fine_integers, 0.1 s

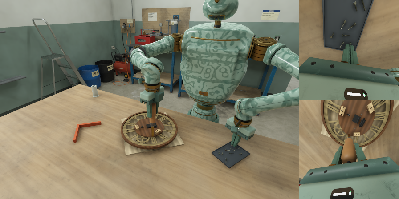R 576 -137 174, 0 0 -100, -99 15 0, 35. L 408 226 15, 0 0 -100, -50 -87 0, 2. Base. Camera 1099 160 578, -75 -45 -49, -51 86 -1
57592,-13685,17364,20483,-23788,-50,3460,40778,22624,1504,30345,-8079,58,186,0,0,0

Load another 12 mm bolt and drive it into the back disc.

57634,-13785,16915,20512,-23732,-108,2428,40822,22622,1506,30344,-8084,62,0,2,6,1
